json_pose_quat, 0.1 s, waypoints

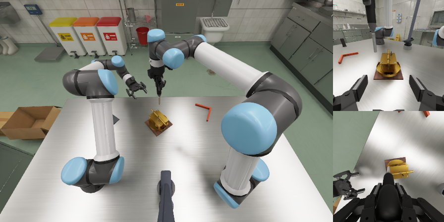R 504 37 321, 0 1 -100, -86 -51 -1, 35. L 590 181 153, -76 -61 -23, -63 78 0, 85. Camera -86 -1 856, 60 -1 -80, -2 -100 0
{"right": {"position": [0.504, 0.037, 0.321], "rotation": [0.004, -0.868, 0.497, 0.001], "gripper": 0.035}, "left": {"position": [0.590, 0.181, 0.153], "rotation": [0.586, 0.262, -0.739, 0.206], "gripper": 0.085}}

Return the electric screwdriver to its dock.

{"right": {"position": [0.545, -0.024, 0.327], "rotation": [0.002, -0.855, 0.519, -0.002], "gripper": 0.025}, "left": {"position": [0.617, 0.201, 0.176], "rotation": [0.588, 0.257, -0.738, 0.208]}}
